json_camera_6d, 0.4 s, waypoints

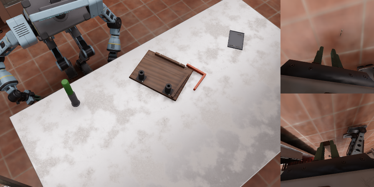R -779 38 1851, 47 10 88, -57 -72 39, 19. L -237 -188 2240, -1 48 88, -99 13 -8, 26. Base. Camera 1961, 1 -48 -88
{"right": {"position": [-0.779, 0.038, 1.851], "rotation": [-0.673, 0.684, 0.283, -0.571, -0.723, 0.389], "gripper": 0.019}, "left": {"position": [-0.237, -0.188, 2.240], "rotation": [0.154, 0.866, -0.476, -0.988, 0.132, -0.079], "gripper": 0.026}, "base": [0.000, 0.000, 0.000]}

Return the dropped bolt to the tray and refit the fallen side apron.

{"right": {"position": [-0.779, 0.038, 1.851], "rotation": [-0.673, 0.683, 0.283, -0.571, -0.723, 0.388], "gripper": 0.000}, "left": {"position": [-0.237, -0.188, 2.239], "rotation": [0.154, 0.865, -0.477, -0.988, 0.132, -0.079], "gripper": 0.026}, "base": [0.018, -0.048, -0.003]}
